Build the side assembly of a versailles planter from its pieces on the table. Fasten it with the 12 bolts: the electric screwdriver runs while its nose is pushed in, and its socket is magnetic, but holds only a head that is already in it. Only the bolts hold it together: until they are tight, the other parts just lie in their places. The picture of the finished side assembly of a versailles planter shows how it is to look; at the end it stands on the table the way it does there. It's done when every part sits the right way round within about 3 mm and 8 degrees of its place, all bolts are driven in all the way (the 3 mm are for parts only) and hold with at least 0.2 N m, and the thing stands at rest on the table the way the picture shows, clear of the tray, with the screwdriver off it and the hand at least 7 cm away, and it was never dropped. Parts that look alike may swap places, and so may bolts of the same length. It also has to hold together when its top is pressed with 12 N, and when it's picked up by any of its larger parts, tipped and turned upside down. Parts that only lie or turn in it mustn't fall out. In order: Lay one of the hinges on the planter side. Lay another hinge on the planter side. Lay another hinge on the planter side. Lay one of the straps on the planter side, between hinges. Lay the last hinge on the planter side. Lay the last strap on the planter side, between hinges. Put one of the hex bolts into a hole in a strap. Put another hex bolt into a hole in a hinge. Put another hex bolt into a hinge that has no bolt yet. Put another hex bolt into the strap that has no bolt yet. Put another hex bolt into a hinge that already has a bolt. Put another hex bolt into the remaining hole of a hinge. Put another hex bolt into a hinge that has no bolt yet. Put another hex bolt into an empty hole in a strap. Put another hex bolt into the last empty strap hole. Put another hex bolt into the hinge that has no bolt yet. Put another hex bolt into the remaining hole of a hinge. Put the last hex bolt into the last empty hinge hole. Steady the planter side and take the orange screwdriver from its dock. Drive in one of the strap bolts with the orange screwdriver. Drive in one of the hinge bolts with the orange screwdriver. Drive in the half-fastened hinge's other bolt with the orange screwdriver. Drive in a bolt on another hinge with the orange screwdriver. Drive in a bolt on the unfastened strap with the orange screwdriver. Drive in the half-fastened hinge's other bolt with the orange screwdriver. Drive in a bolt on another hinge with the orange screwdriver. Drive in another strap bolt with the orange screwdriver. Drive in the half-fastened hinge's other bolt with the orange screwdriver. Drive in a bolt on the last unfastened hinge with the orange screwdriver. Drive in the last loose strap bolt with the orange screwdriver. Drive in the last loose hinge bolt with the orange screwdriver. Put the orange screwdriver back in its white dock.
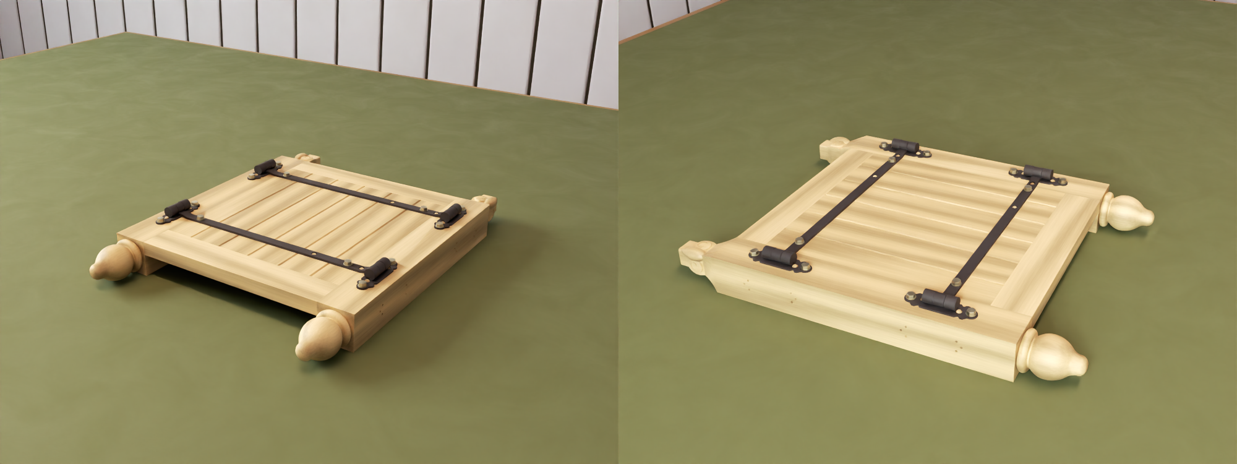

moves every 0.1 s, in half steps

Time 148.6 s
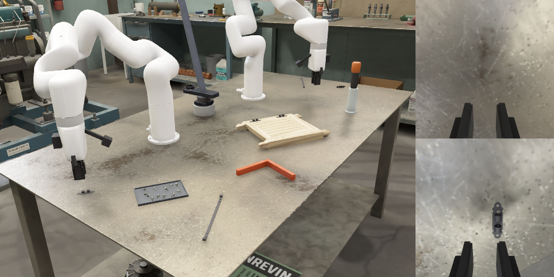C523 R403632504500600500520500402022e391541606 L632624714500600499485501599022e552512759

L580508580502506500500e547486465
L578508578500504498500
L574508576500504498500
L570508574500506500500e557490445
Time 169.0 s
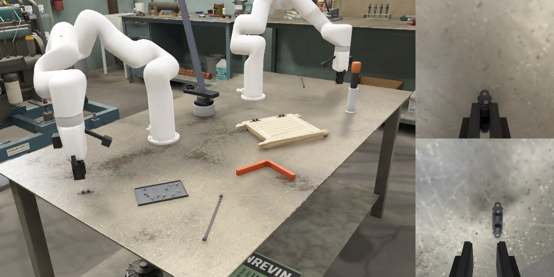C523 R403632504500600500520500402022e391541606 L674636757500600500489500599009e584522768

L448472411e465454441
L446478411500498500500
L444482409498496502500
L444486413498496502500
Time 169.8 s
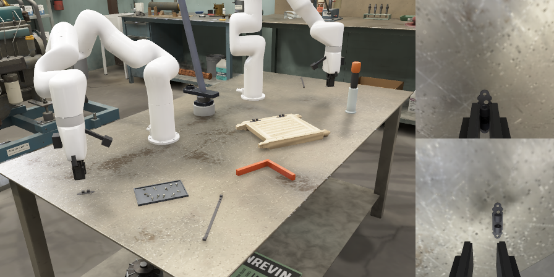C523 R403632504500600500520500402022e391541606 L650629719500600501483499599009e568508743

L448488409498496500500
L446488405
L446490407500496500500
L448492409500496500500
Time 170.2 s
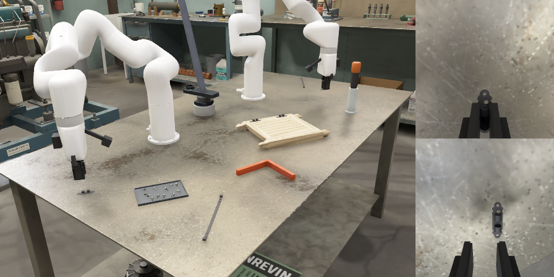C523 R403632504500600500520500402022e391541606 L640627702501600500481500598009e564508746

L444492405498496502500
L444494407e504498492
L446492409500496500500
L444494409
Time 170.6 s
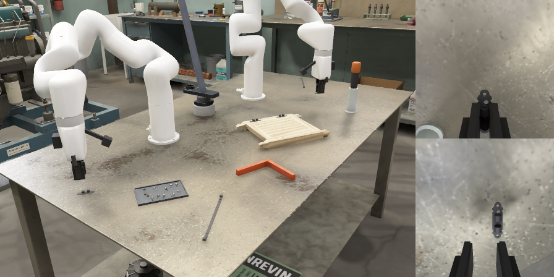C523 R403632504500600500520500402022e391541606 L627625680500600500478500597009e565507744

L444494407500498500500
L444496407498496500500
L446496407498496500500
L444496405498496500500
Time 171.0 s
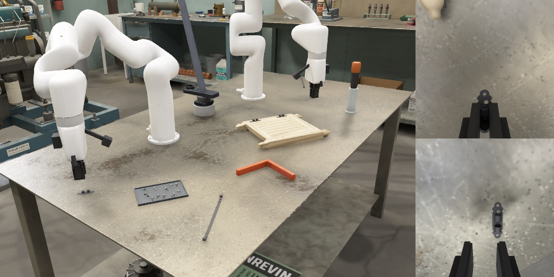C523 R403632504500600500520500402022e391541606 L615625660500600500475500597009e565506735

L446496407
L448498415500496500500
L444500411
L442500407500496500500
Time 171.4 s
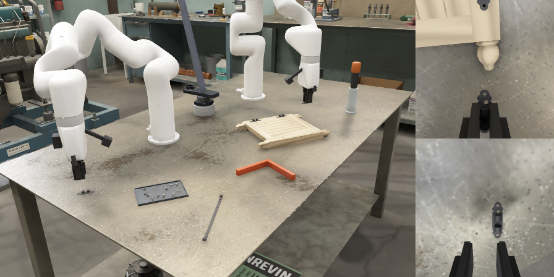C523 R403632504500600500520500402022e391541606 L604624641500600500473500596009e563507722

L442502405
L442500405498496500500
L444500407e472518435
L444500405498496500500
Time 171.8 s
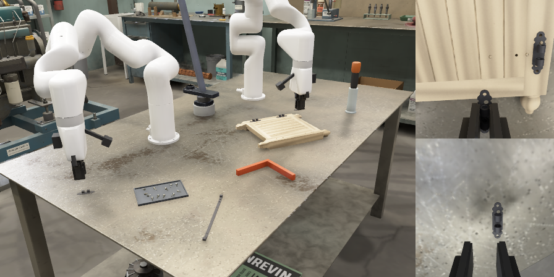C523 R403632504500600500520500402022e391541606 L591624621500600500470500596009e558510708

L448502407500496500500
L446502405500496500500
L446502405
L448504409498496500500
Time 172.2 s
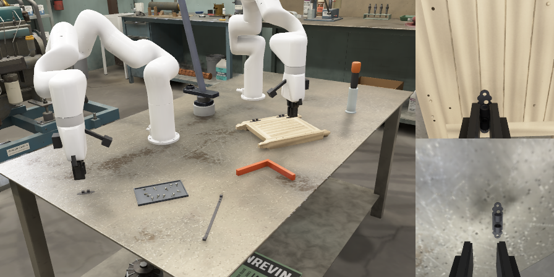C523 R403632504500600500520500402022e391541606 L580625601500600500468500595009e553516694

L448504409
L448508413500498500500
L452510421500498500500
L464512439498496500500
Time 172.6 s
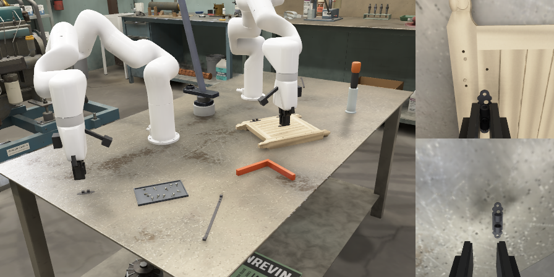C523 R403632504500600500520500402022e391541606 L569627584500600500466500594009e549525682

L475512457
L483510470
L488512482500500500500
L494512488
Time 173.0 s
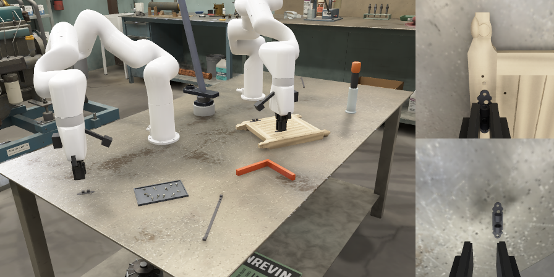C523 R403632504500600500520500402022e391541606 L566629578500600500465500594009e548530677

L496510492
L498506496
hold
hold
hold
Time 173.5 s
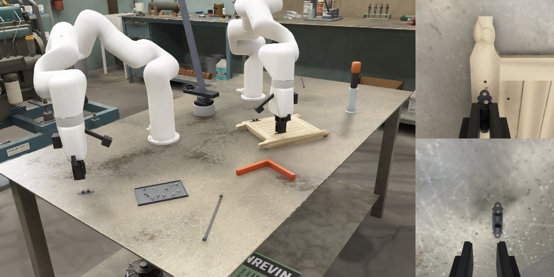C523 R403632504500600500520500402022e391541606 L566630577500600500465500594009e548531676

hold
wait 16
L498502500
L498506498
L498510500
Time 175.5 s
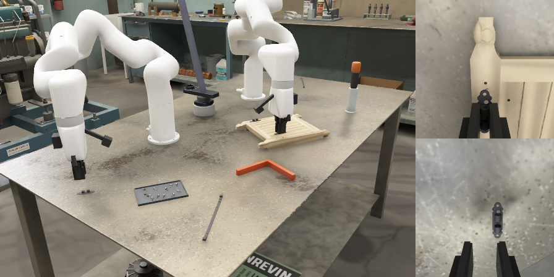C523 R403632504500600500520500402022e391541606 L565631577500600500465500594009e548531675

L500512500
L500512500500500498500
L500512500
L498510500
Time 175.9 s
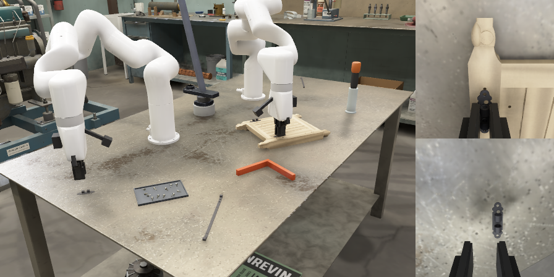C523 R403632504500600500520500402022e391541606 L565633577501600500465500594009e547532675

L500508500
L500508500
L500506500
hold
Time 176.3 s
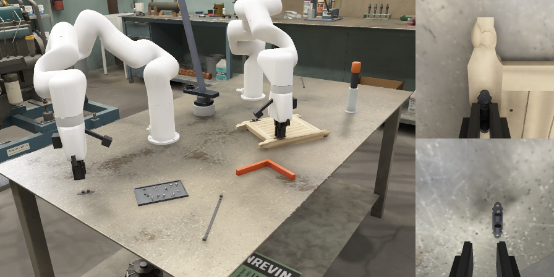C523 R403632504500600500520500402022e391541606 L565635577501600500465501594009e547533674

hold
L500502500
hold
L500502500
L500500500
hold
L500502500
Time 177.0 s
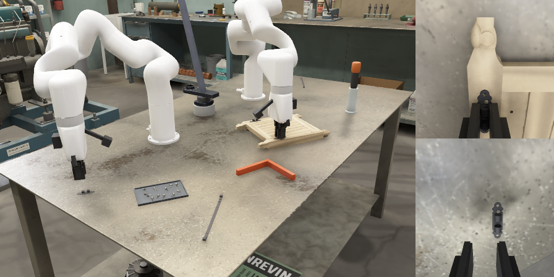C523 R403632504500600500520500402022e391541606 L565636577501600500465501594009e547533674

L500502500
L500504500
L500506500
L500508500
hold
L500500500
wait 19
L500500500500500500514
L500500500500500500508
hold
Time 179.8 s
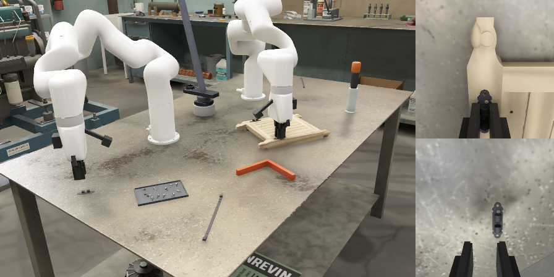C523 R403632504500600500520500402022e391541606 L565636577501600500465501594010e547533674

hold
hold
hold
L500496500
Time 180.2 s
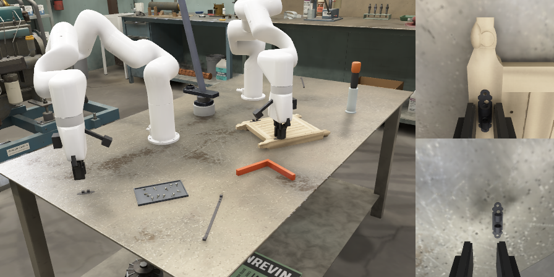C523 R403632504500600500520500402022e391541606 L565636577501600500465500594017e547533674

L500484500
L498472498
L496468496
L492478498
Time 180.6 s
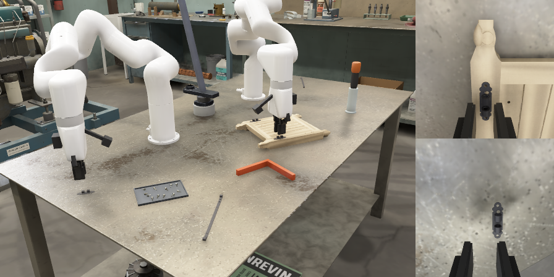C523 R403632504500600500520500402022e391541606 L565630577501600500465501594017e547532675

L492486498
L492492498
hold
L498500500
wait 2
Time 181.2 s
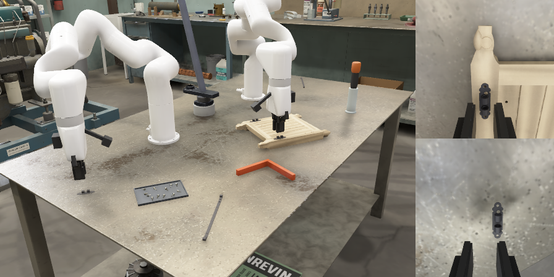C523 R403632504500600500520500402022e391541606 L563629576501600500465501594017e547531676

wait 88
L502498500500500500504
L510490506500498500500
L522482513500496500500
L541478527500492500497
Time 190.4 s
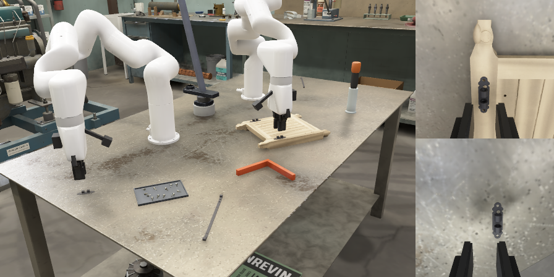C523 R403632504500600500520500402022e391541606 L565628577501600500464501593021e548530677

L555482543500490502500
L573484556500486500500
L586484568500484500500
L582490574502486500500
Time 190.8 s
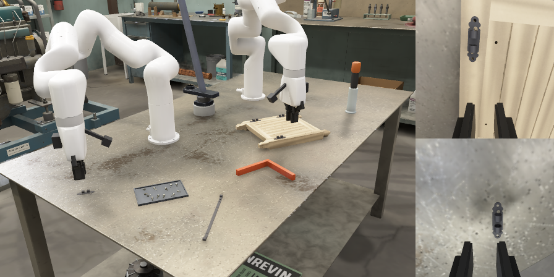C523 R403632504500600500520500402022e391541606 L580624589501600500455501589018e552523684

L580492576500486500500
L574494578500484502500
L574492582500484500500
L570492586500484500500
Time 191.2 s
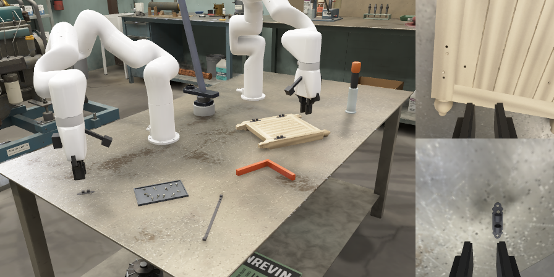C523 R403632504500600500520500402022e391541606 L596622606501600500445501584018e556516694

L566494588500484500500
L568496590502484500500
L560496591502486500500
L554498595502486500500
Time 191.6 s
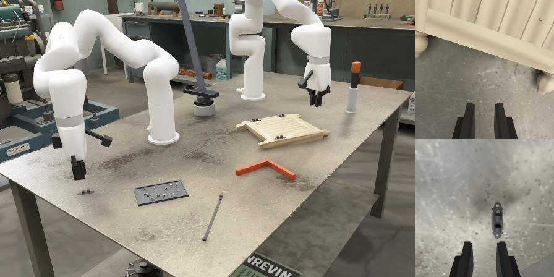C523 R403632504500600500520500402022e391541606 L610621625501600500436500577018e561511705

L552498599500484500500
L548500599500484500500
L546502601500484500500
L544502599500486500500
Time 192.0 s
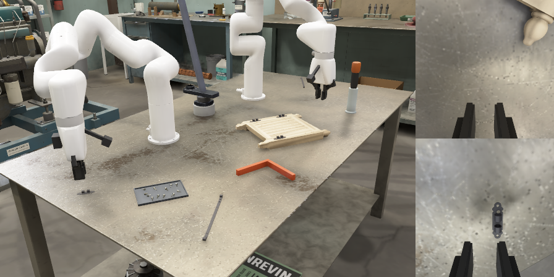C523 R403632504500600500520500402022e391541606 L620621645501600500428501569018e564507719

L543504603500486500500
L538504601500486500500
L535504603502486500500e508500572
L531500601502486500500
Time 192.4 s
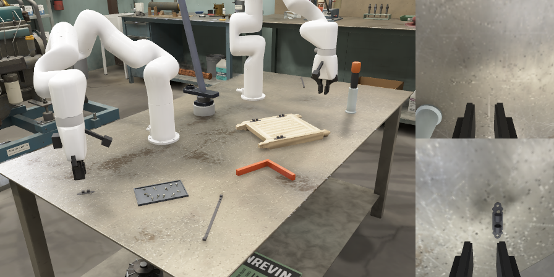C523 R403632504500600500520500402022e391541606 L628621667501600500421501562018e566507734

L531500605500486500500
L527502605500486500500
L525504611502486500500
L519504608502488502500
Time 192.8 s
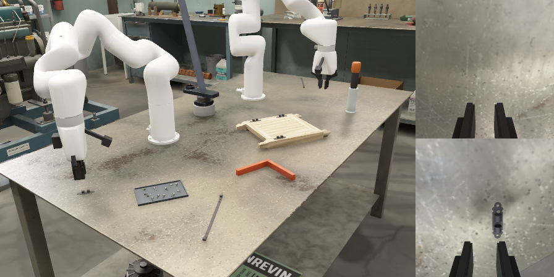C523 R403632504500600500520500402022e391541606 L634622689501600500415501553018e563508748

L519502610500486500500e471514555
L517500608500486500500
L515502612502486500500
L513500608502488500500
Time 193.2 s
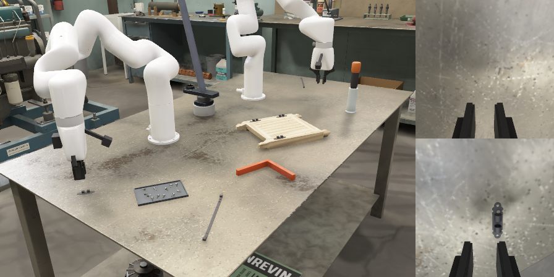C523 R403632504500600500520500402022e391541606 L637622710500600499411500546018e555511758

L509502610502488500500e465514527
L507502608500488500500
L507502610500488500500
L505502612502488500500e474508511
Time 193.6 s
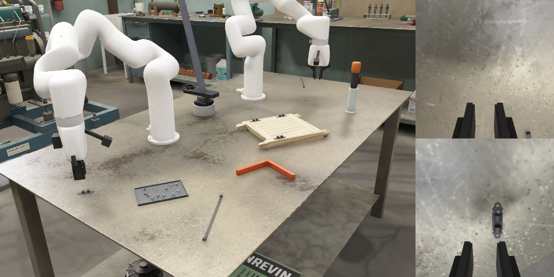C523 R403632504500600500520500402022e391541606 L639623733500600499407501538018e548514763

L503502608502490500500
L501504608500488500500
L499504610500488500500
L497506606502490500500e496502504
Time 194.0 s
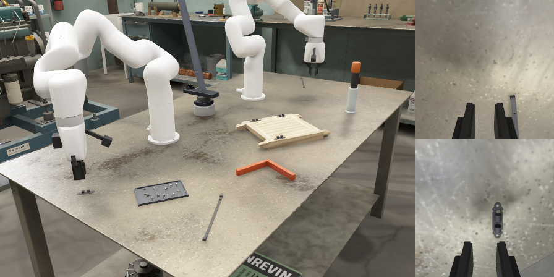C523 R403632504500600500520500402022e391541606 L639624759500600499404500529018e544515764

L497506610502490500500
L497510608500490500500
L497510604500490500500e512504510
L492508600502490500500
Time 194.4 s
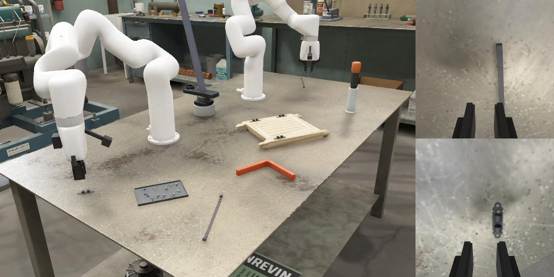C523 R403632504500600500520500402022e391541606 L638625780500600499403500522018e545515766

L492506590502490500500
L494506572502492500500
L495506552500494500500
L497504538
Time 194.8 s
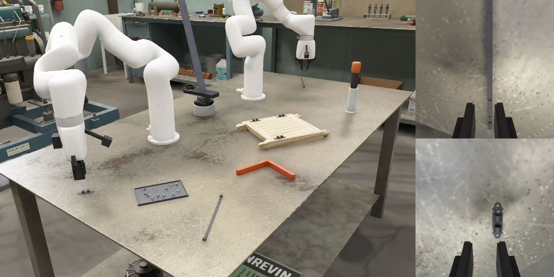C523 R403632504500600500520500402022e391541606 L636627798500600500401500516018e547517769

L497504528
L498506516
L500506510502498500500
L500504504
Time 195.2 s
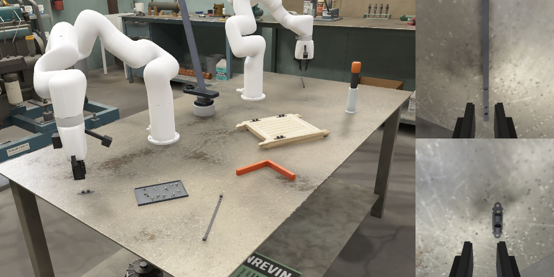C523 R403632504500600500520500402022e391541606 L636628802500600500401500515018e548518771

L500502502
hold
hold
hold
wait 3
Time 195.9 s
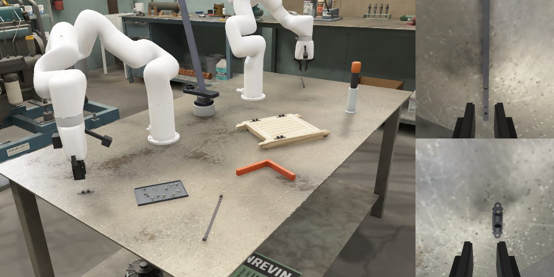C523 R403632504500600500520500402022e391541606 L636628803500600500401500514018e548518771

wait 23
L498502496500500500512
L496508488e494502502
L493518478
L489528468
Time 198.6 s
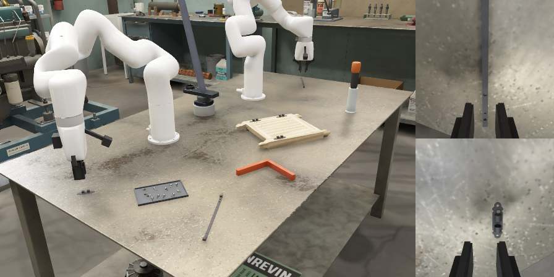C523 R403632504500600500520500402022e391541606 L635630800500600500401500514025e547518771

L487534464
L485538468
L491534476
L494532482
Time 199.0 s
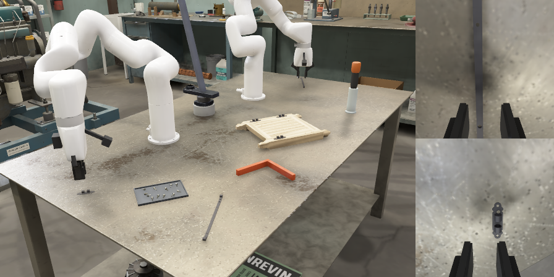C523 R403632504500600500520500402022e391541606 L633637795500600500401500514030e549518771

L498524490
L498520496
L502516498
L502512502
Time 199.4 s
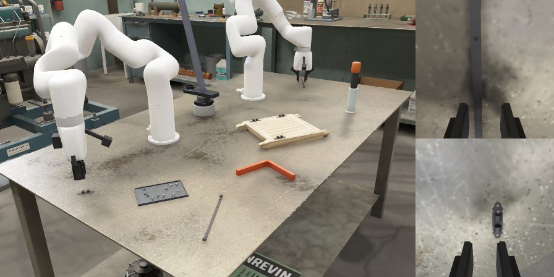C523 R403632504500600500520500402022e391541606 L632642792500600500401500515030e551519772

L500506502
L494502502
L490498500
L490494502
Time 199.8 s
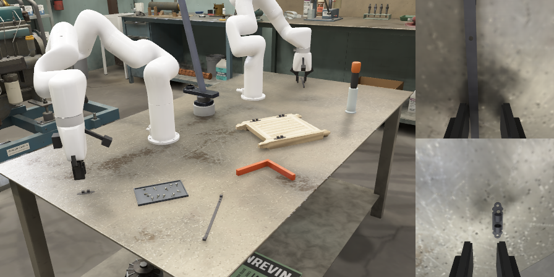C523 R403632504500600500520500402022e391541606 L631643793500600500401500514030e550519772

L490494502
L488498502
L488502502
L488502502
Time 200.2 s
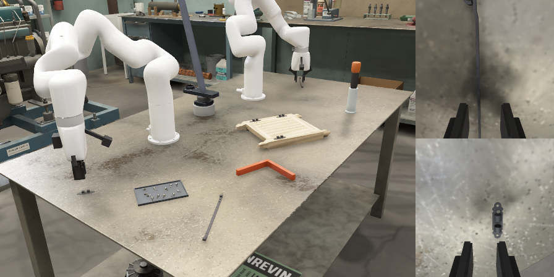C523 R403632504500600500520500402022e391541606 L629642793500600500401500515030e549518771

L486502502
L488500502
L486502500
L486500502
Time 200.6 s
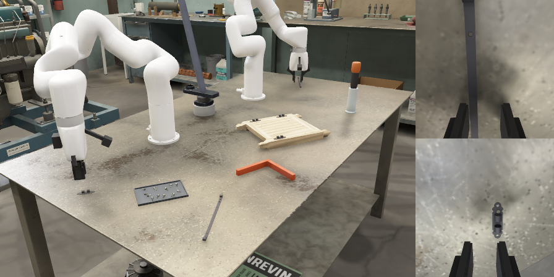C523 R403632504500600500520500402022e391541606 L627642794500600500401500514030e547517770

L490496502
L498482506
L504470508
L512458520
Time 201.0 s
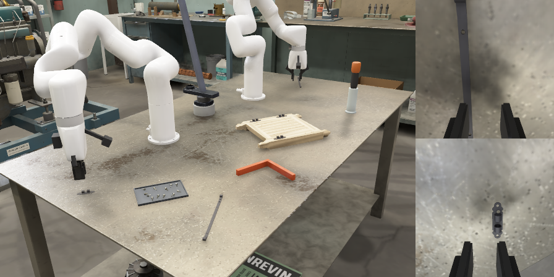C523 R403632504500600500520500402022e391541606 L625639795500600500401500515030e545516767

L519456528500500500488
L521464529
L519478526498500500500
L517484522
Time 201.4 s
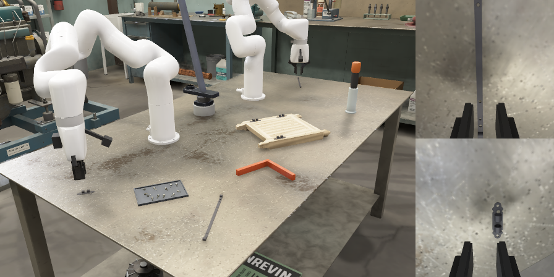C523 R403632504500600500520500402022e391541606 L629632800500600500401500514021e545517768

L510490516
L508494512
L506496510
L502498504
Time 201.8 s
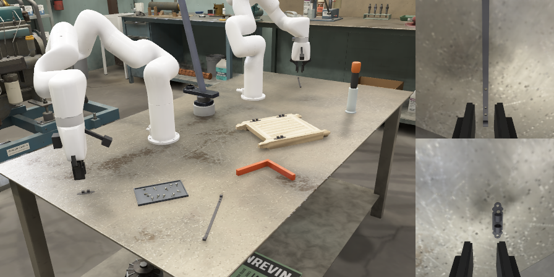C523 R403632504500600500520500402022e391541606 L631630803500600500401500515018e546517769

hold
hold
hold
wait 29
L498506492e496502502
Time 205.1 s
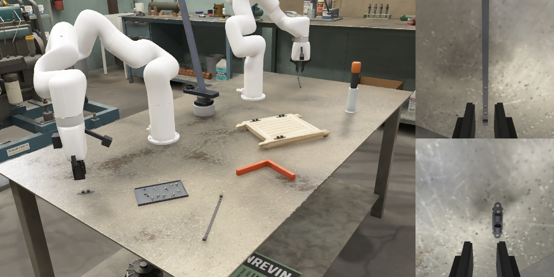C523 R403632504500600500520500402022e391541606 L631630803500600500401500514018e545517769

L498514482
L495526468
L493536460
L493540462
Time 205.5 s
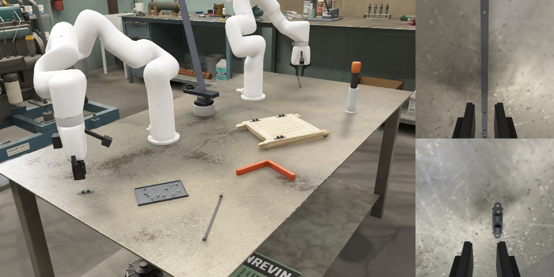C523 R403632504500600500520500402022e391541606 L630636797500600500401500514018e546517769

L497536470
L498528484
L498524490
L500518496
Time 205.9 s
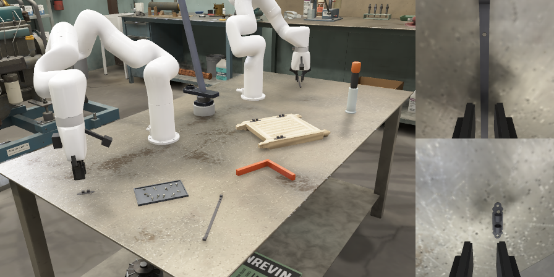C523 R403632504500600500520500402022e391541606 L630642793500600500401500514018e549518771

L500514498
L498510500
L500506500
hold
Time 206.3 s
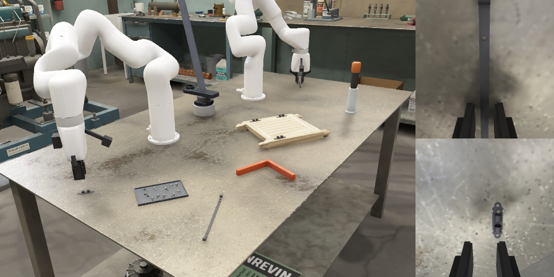C523 R403632504500600500520500402022e391541606 L630644793500600500401500515018e550518772

hold
L500500502500500500482
hold
hold
